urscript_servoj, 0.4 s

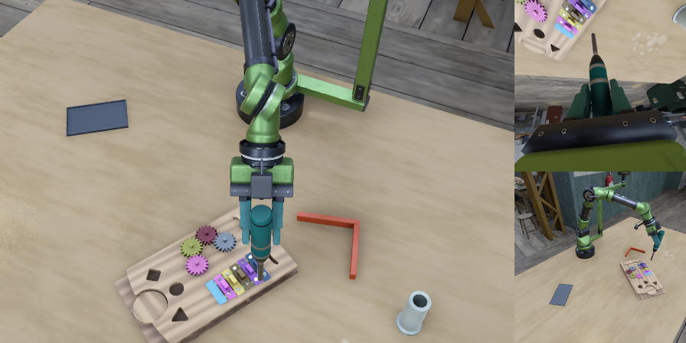R joints 4 20 33 91 -30 47 -1, 499 202 242, 48 21 -85, -40 92 0, 37. Camera 936 397 993, -57 -26 -78, -42 91 0
servoj([0.0766, 0.3561, 0.5795, 1.5937, -0.5186, 0.8192, -0.0258])
rq_move(155)

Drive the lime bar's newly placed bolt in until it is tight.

servoj([0.1899, 0.3303, 0.5399, 1.6966, -0.4476, 0.6629, -0.0195])
rq_move(254)
